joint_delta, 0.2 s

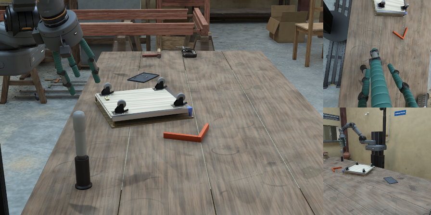R joints 48 19 32 86 -9 95 112, 381 -374 284, 20 40 -90, 53 72 44, 70. Torso joints 788. Base. Camera 601 -1654 649, 0 94 -33, 100 0 -1

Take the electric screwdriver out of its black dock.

R505472486481471483394500
